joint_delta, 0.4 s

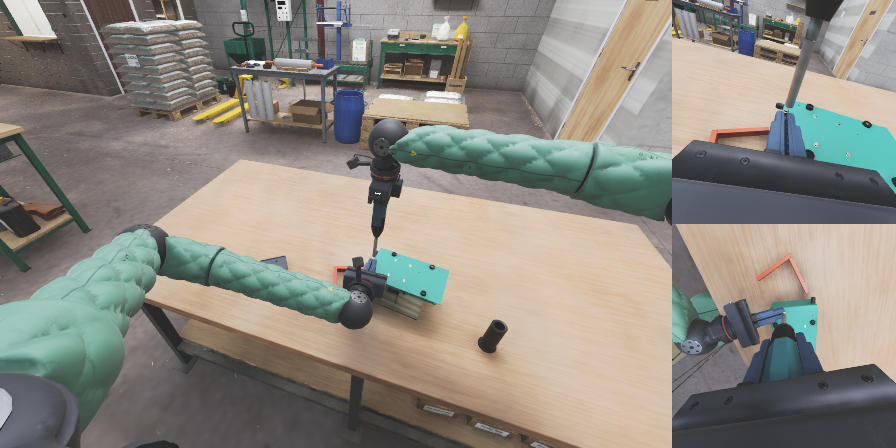R joints 91 19 -93 98 -90 87 -10, 736 104 317, 0 0 -100, 100 -2 0, 34. L joints 60 43 -99 121 -24 -81 -80, 725 107 148, 97 -1 -23, -1 -100 0, 2. Torso joints 756. Base. Camera 147 30 766, 74 24 -63, 31 -95 0

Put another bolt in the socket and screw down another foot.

R501500500500501500500466 L506503506511511496491503 B500500500
